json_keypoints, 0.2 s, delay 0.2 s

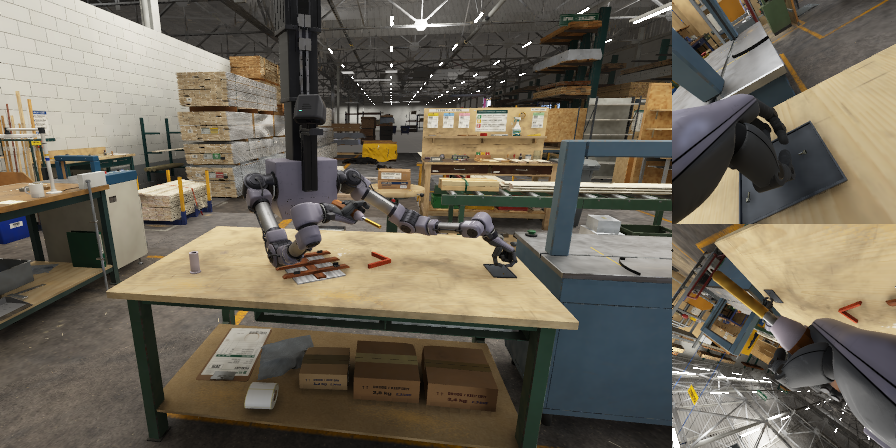R 537 28 1148, -4 80 60, -19 58 -79, 0, tips 35 62 104, 21 37 68, 5 36 69, -11 32 64, -25 29 62. L 533 725 787, 13 -8 -99, -47 -88 1, 1, tips 16 -34 109, 22 -57 109, 5 -43 69, -11 -41 61, -27 -38 56. Base. Camera 1589 -565 1384, -88 41 -26, 42 91 0
{"right": {"points": [542.2, -68.1, 1076.6, 539.4, 22.3, 1156.1, 535.5, 33.9, 1140.3], "thumb": [34.7, 62.5, 103.7], "index": [21.1, 37.2, 68.4], "middle": [5.0, 35.7, 68.6], "ring": [-10.6, 31.5, 64.4], "little": [-25.2, 29.3, 61.9]}, "left": {"points": [518.1, 734.3, 905.3, 528.4, 715.5, 786.8, 538.1, 733.7, 786.6], "thumb": [16.1, -34.5, 108.7], "index": [21.8, -56.9, 108.7], "middle": [5.0, -43.4, 69.5], "ring": [-11.5, -40.7, 61.4], "little": [-27.3, -38.4, 55.5]}, "base": [0.0, 0.0, 0.000]}

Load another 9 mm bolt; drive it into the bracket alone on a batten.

{"right": {"points": [542.6, -68.5, 1078.1, 539.9, 22.3, 1157.1, 536.0, 33.8, 1141.2], "thumb": [33.9, 65.1, 102.3], "index": [20.1, 46.6, 56.5], "middle": [7.0, 45.6, 58.1], "ring": [-9.6, 43.5, 52.4], "little": [-25.2, 40.3, 45.9]}, "left": {"points": [517.1, 739.1, 908.8, 528.7, 716.3, 791.1, 538.5, 734.4, 790.3], "thumb": [15.9, -34.4, 108.2], "index": [21.8, -57.8, 109.7], "middle": [5.0, -43.4, 73.9], "ring": [-11.4, -40.1, 65.6], "little": [-27.3, -37.5, 58.9]}}
